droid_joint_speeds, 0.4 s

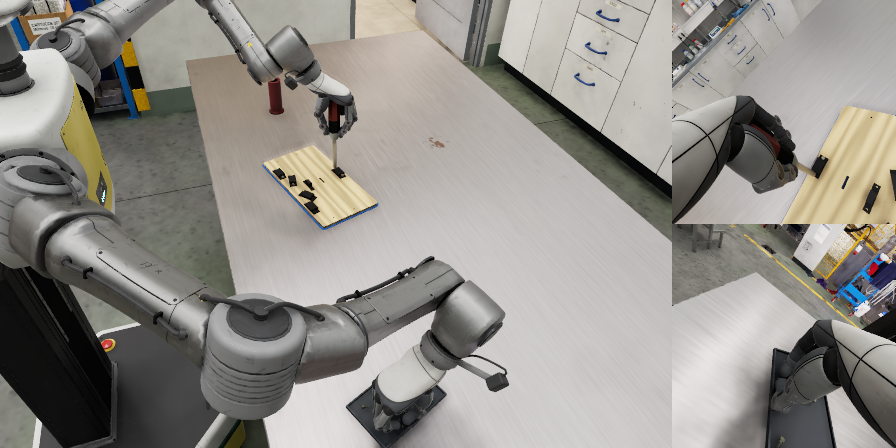R joints 66 70 -81 83 104 -105 -157, 542 -518 7, 1 -3 -100, -100 -7 -1, 0, tips 18 40 122, 19 61 124, 7 47 80, -11 43 71. L joints 93 67 -103 121 54 -49 77, 649 178 133, -3 1 -100, -97 26 3, 18, tips 15 -31 133, 26 -64 135, 6 -67 134, -11 -46 60. Torso joints 611. Base. Camera 327 -848 794, 22 70 -67, 95 -30 0

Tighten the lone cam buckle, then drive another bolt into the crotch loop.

[-0.01, -0.01, 0.00, -0.02, -0.01, 0.00, -0.01, 1.00, -0.001, 0.007, -0.002, 0.000, -0.005, -0.004, 0.000, 0.000, -0.003, 0.000, 0.000, -0.004, -0.02, -0.01, 0.00, -0.02, -0.02, 0.01, 0.00, 0.96, 0.000, 0.000, 0.000, 0.000, 0.000, 0.000, 0.000, 0.000, 0.000, 0.000, 0.000, 0.000, 0.000, 0.000, 0.000, 0.000]
